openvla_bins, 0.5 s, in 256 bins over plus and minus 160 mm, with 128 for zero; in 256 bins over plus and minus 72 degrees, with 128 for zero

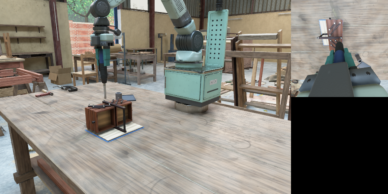R -186 -150 939, 1 97 25, -83 -13 55, 31. Camera 389, -1 -97 -26

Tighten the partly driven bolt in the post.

123 133 134 128 128 128 1
